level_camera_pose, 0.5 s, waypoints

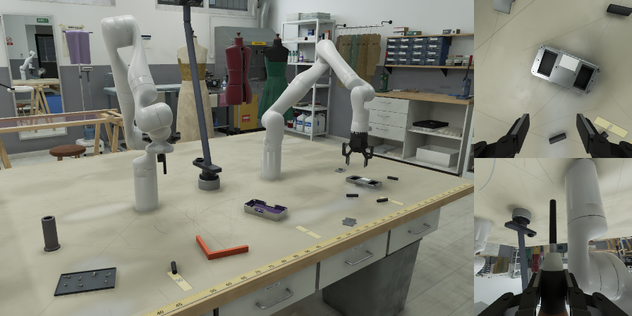R -271 307 1353, -11 42 90, -99 1 -12, 30. L 547 477 1660, 0 100 0, 90 0 -45, 68. Camera 599, 0 27 96, 100 0 0
R432577588489542590401501488030 L637619665500600500590500455068

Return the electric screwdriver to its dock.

R417576583477542588403500475015 L650629676501600500569500428068
